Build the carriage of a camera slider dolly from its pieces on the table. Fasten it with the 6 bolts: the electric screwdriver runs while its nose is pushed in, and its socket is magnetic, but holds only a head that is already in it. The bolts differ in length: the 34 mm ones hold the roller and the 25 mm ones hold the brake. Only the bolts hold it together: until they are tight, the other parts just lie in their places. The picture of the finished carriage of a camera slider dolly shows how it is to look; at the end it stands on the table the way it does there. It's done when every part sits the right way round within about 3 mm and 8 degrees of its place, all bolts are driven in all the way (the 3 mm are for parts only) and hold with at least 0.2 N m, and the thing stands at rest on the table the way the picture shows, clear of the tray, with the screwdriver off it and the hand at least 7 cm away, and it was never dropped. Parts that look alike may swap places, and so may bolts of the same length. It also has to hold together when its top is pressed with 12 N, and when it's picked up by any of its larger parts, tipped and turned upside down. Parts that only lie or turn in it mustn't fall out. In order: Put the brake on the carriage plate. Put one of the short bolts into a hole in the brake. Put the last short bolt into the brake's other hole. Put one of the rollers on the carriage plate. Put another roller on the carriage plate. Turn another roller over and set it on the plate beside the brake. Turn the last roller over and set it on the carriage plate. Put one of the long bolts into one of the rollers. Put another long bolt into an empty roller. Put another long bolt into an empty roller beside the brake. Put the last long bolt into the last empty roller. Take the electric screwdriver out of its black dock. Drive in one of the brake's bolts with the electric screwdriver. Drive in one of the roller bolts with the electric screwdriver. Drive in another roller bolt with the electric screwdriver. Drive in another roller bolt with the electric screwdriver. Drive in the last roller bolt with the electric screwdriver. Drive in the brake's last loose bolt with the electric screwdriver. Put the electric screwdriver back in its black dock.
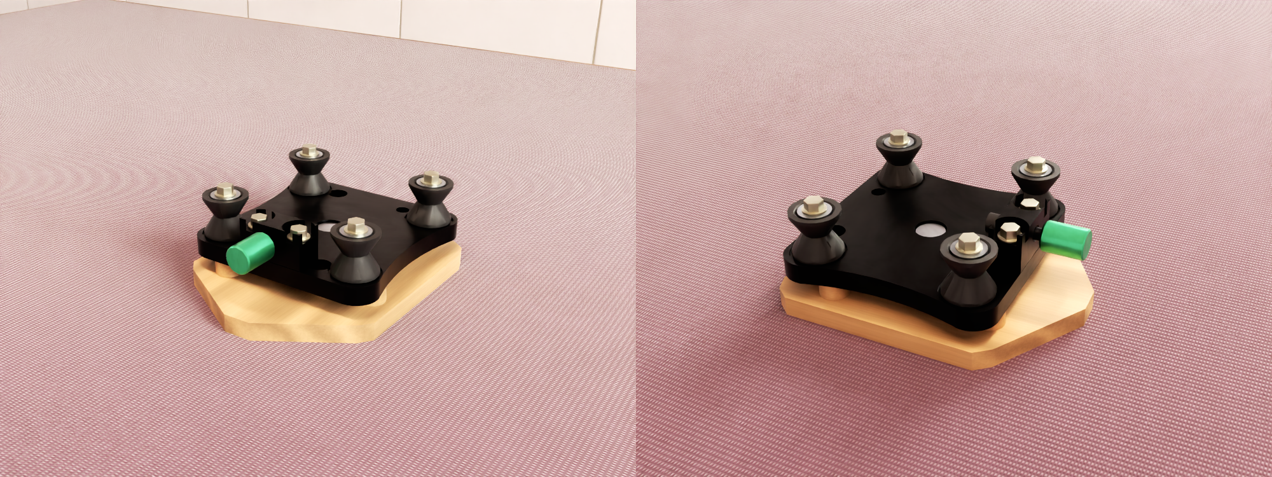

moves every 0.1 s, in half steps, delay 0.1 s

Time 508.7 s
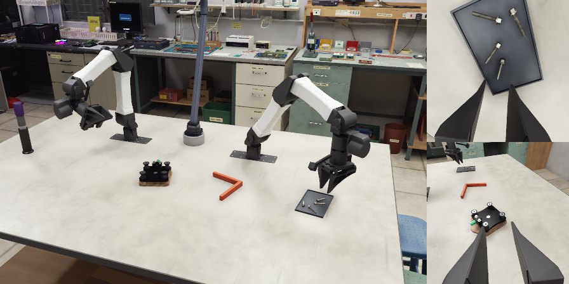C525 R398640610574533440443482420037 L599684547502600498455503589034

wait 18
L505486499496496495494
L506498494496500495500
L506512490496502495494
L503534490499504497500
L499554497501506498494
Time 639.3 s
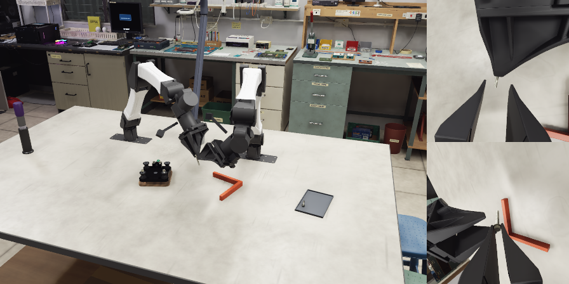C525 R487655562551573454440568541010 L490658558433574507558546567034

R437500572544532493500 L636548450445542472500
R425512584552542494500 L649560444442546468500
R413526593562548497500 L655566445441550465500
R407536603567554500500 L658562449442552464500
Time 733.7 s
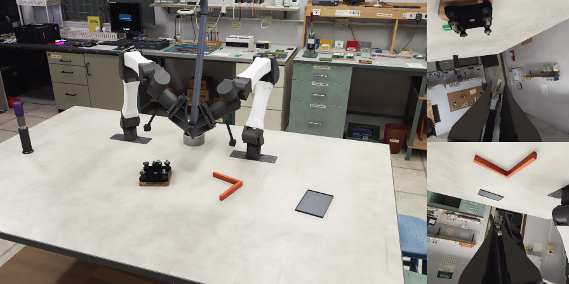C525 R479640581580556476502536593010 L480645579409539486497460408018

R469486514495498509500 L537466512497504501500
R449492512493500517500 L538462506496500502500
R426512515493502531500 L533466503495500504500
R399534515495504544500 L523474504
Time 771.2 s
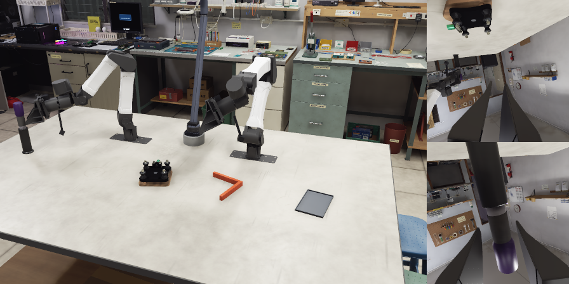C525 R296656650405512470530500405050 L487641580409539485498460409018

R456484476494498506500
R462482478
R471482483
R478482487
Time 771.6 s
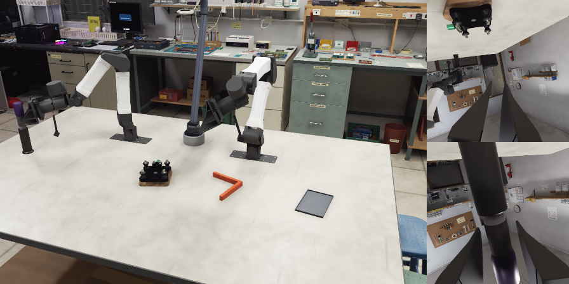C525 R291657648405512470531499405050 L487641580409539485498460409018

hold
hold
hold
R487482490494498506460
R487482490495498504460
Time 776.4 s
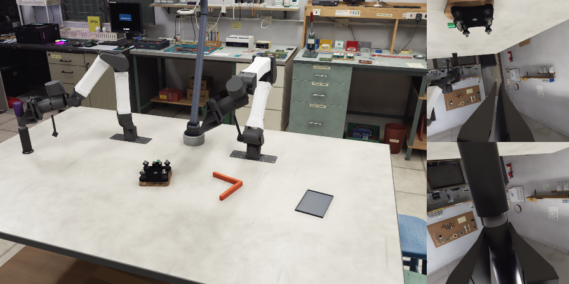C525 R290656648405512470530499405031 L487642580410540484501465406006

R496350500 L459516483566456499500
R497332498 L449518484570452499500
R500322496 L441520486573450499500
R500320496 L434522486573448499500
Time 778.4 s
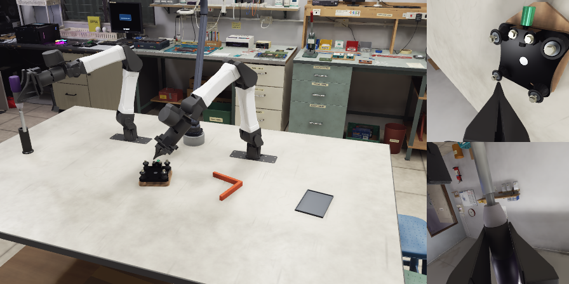C525 R309620616426510433567500426031 L442671585433573485574563475000

R624430408485446526500 L492550505504494498500
R630430414482446527500 L497538505504496498500
R637432418482444527500
R640434424480444526500
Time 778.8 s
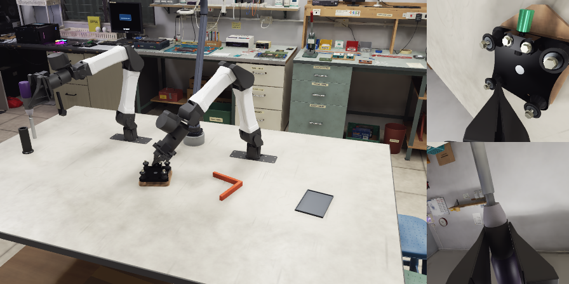C525 R328621600448511416585500447031 L440678585434574485575562478000

R639432429479444525500
R641430437479444525500
R645430446477444524500
R648430457476444521500
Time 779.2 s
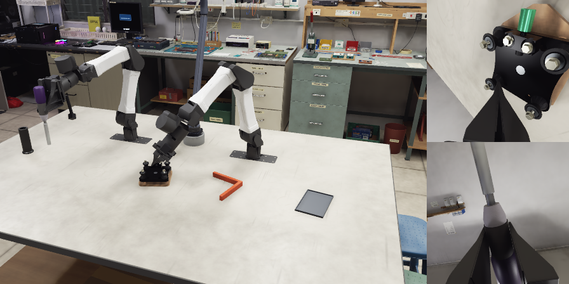C525 R346623589470512405595500470031 L440677585434573485575563478000

R650430466474444520500
R654434475474444520500
R657438481474444520500
R657440490474442517500
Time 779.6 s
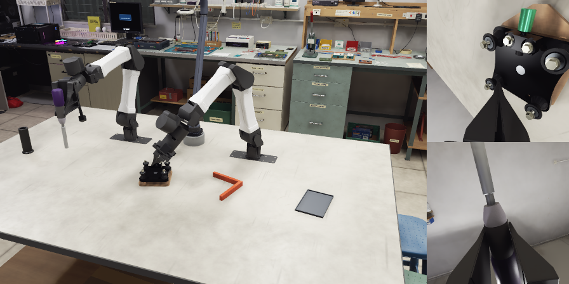C525 R366623583494511401600500494031 L440677585434573485575563478000

R655440496474442517500
R650440505473444514500
R649444511471444513500
R650448517471444513500
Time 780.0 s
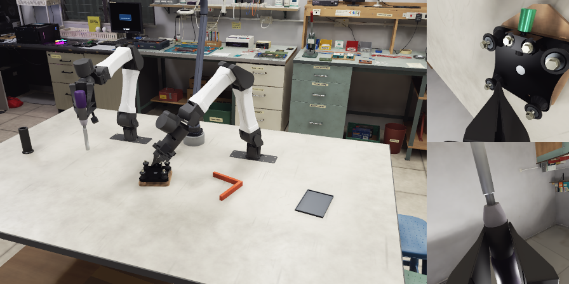C525 R387624581519511402598501519031 L440677585434573485575563478000

R650452521471444511500
R649452527471444511500
R643450533470444508500
R638448542470444508500
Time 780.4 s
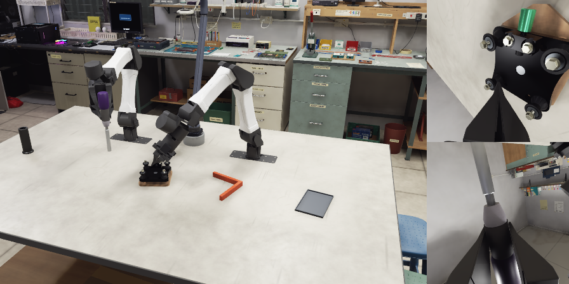C525 R408626583542511410591501542031 L440678585434573485575563478000

R636446550469444505500
R631446557467444504500
R626448562466444503500
R613452564466450503500
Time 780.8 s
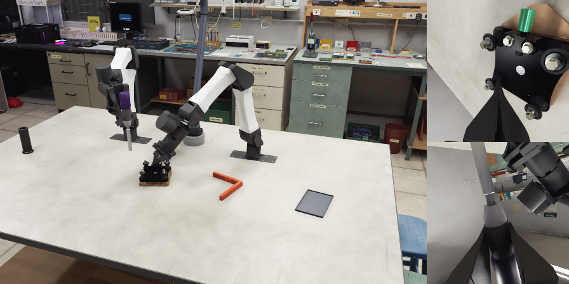C525 R426628588562510422578501563031 L440678585434573485575563478000

R597458560465456500500
R575476546469466501500
R554496530475474499500
R534508518479482499500
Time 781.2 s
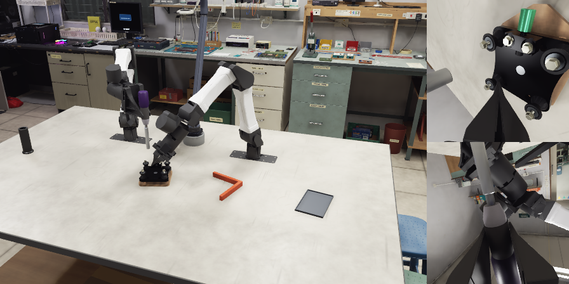C525 R440629595576509435565502576031 L440678585434573485575563478000

R522512510
R514504504479492499500
R513494498479494499500
hold
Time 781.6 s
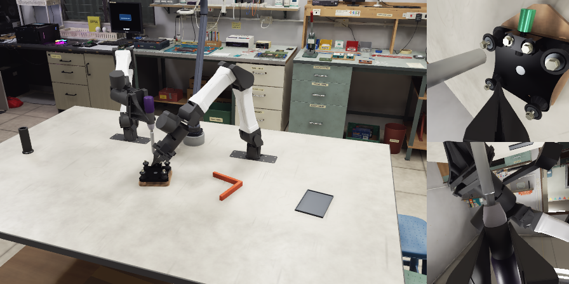C525 R444637599580509441559501580031 L440678585434573485575563478000

hold
R510464494
hold
hold
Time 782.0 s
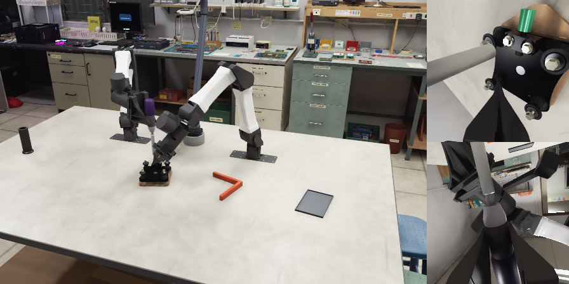C525 R444638599580510441559501581031 L440678585434573485575563478000

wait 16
L498520503
L496520502501500498500
L493524500500500500500
L491532499
L490542501501498498500
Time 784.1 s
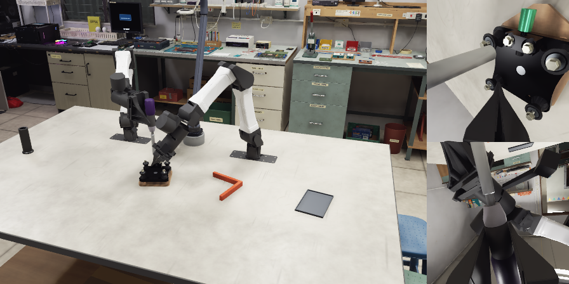C525 R444638599580509441559502581031 L440678585433573485574563478000

L492552502
L494558506503498495500
L496556507
L500552507504498493500
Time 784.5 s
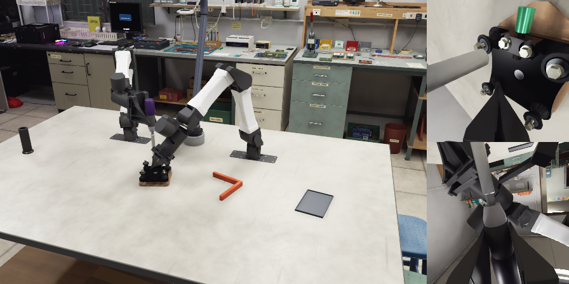C525 R444638599580509441559502581031 L439682584433573485574563478000

L508554510506496490500
L518560513506496485500
L533574519509496477500
L549588524511496469500
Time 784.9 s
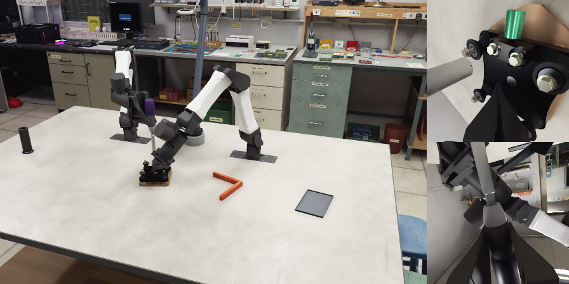C525 R444638599580509441559502581031 L439685585435574485575562478000

L565608531514496460500
L580624538516496454500
L587630542516496449500
L593634543517496447500
L593634543
L593634543
hold
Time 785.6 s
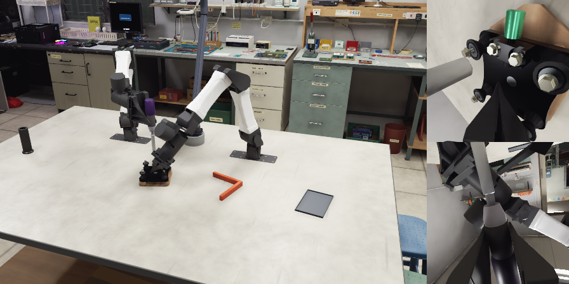C525 R445638599580509441559502581031 L439686585435575485576562478000

L593634543518496446500
hold
hold
hold
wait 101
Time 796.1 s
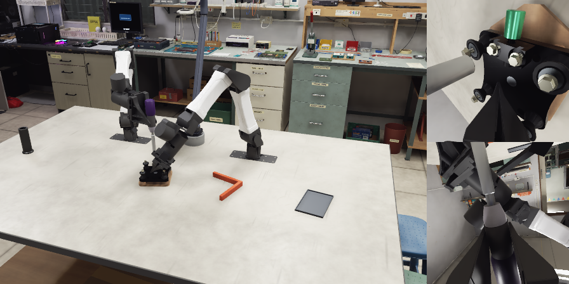C525 R445639599580510441559501581031 L439686585435575485576562478000

hold
hold
hold
hold
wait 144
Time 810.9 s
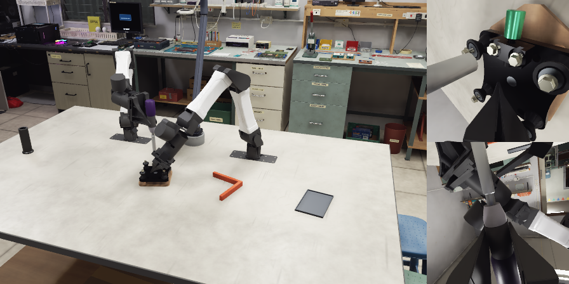C525 R445639599581510442559501581031 L439686585435575485576562478000

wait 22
R501462491
R494464490477498500500
R490472489
R492478490477498500500
R492488490
R492496493481498500500
R495498492
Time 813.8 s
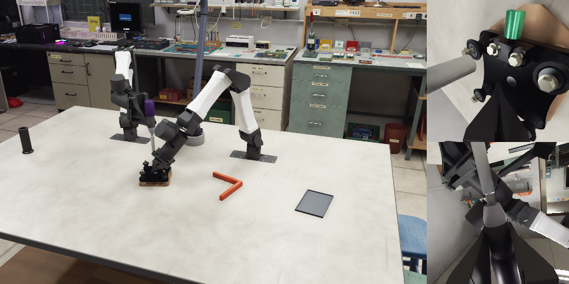C525 R444639599580509441559502581031 L439686585435575485576562478000

R496490491
R496480491
hold
hold
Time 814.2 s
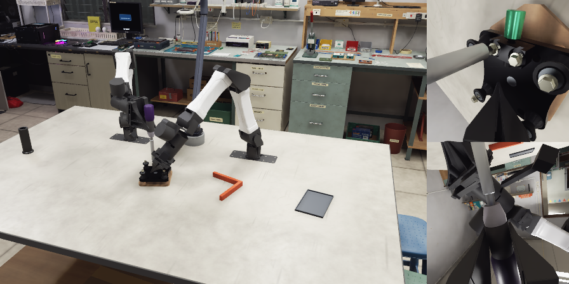C525 R443644599580511441560501580031 L439686585435575485576562478000

hold
R501468491479496499500
hold
hold
hold
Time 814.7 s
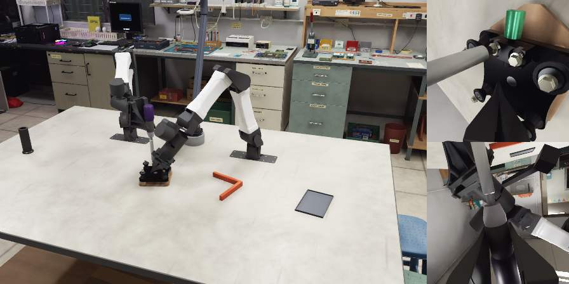C525 R443644598580510441560502580031 L439686585435575485576562478000

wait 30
R503462495
R510454499477496500500
R513450501475494499500
R514448499
R512450500
hold
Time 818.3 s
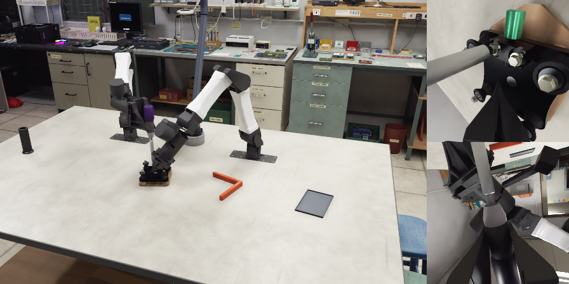C525 R443644599580511441559502581031 L439686585435575485576562478000

hold
R506450497475496499500
R506450497
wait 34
R506452494478496498500
R504460493480498498500
R503466490485498498500
R503472488
R502484489491498499500
R500504493500500500500
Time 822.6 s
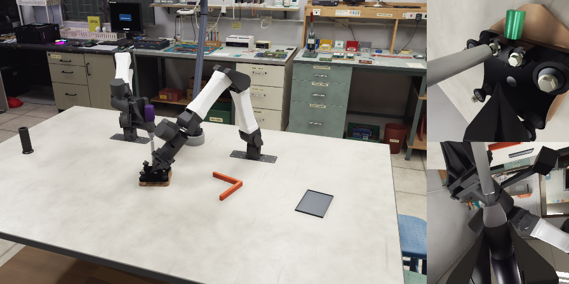C525 R444644599581511442559502581031 L439686585435575485576562478000

R500510496502500501500
R501508498
R501506498
R501504498
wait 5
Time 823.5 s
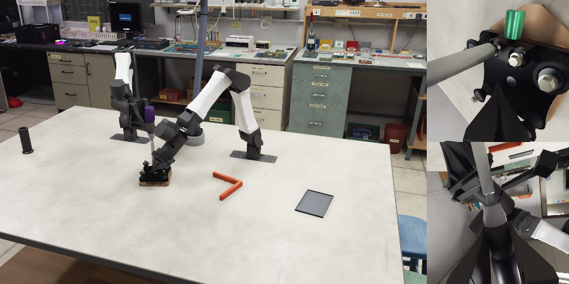C525 R444645599580512442559501581031 L439686585435575485576562478000

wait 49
R498510499504500500500
R499522502509500501500
R497540505517500503500
R498560511526502504500
R495578516535502504500
R494598522543502507500
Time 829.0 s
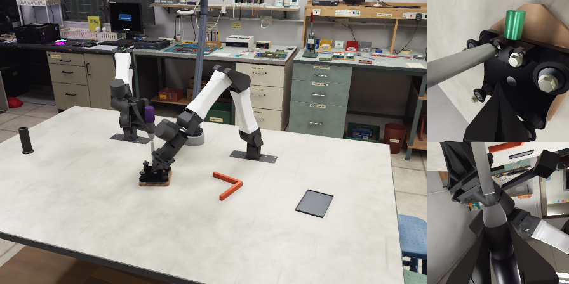C525 R443646598580512442559501581031 L439686585435575485576562478000

R492606525547504507500
R494610526547504507500
R493610528549504508500
R493610528
